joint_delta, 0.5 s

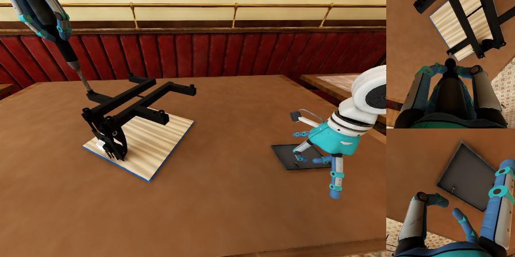R joints 69 50 -100 94 -102 55 -31, 429 -258 807, -1 0 -100, 6 -100 0, 14, tips 0 -14 111, 96 0 109, 0 14 111, -96 0 108. L joints 66 79 -57 91 -85 92 -65, 476 434 1077, 2 -3 -100, -3 -100 3, 22, tips 0 17 122, 18 0 123, 0 -18 122, -18 0 123. Torso joints 518. Base. Head 12 42. Camera 157 17 1118, 73 16 -67, 21 -98 0

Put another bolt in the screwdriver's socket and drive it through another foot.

R500499500499501501499501t500499500i499500500m500500501r500500500 L495498497499498496499485t500471479i458498463m500540466r541497465 B500500500 E501500
